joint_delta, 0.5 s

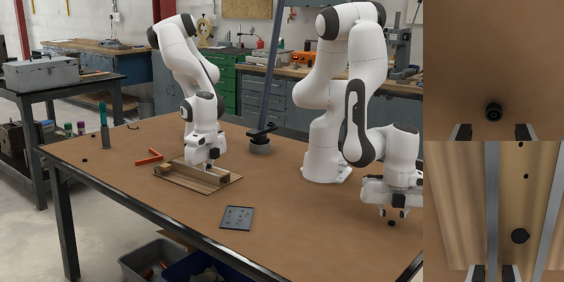R joints 11 36 38 121 -38 35 -198, 422 77 72, 0 1 -100, -100 -6 0, 17. L joints -38 18 -19 152 29 12 -51, 242 719 41, 0 0 -100, -55 84 0, 44. Camera 1456 1135 686, -67 -67 -33, -70 71 -1

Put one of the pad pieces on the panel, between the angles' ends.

R485481519504518514489500
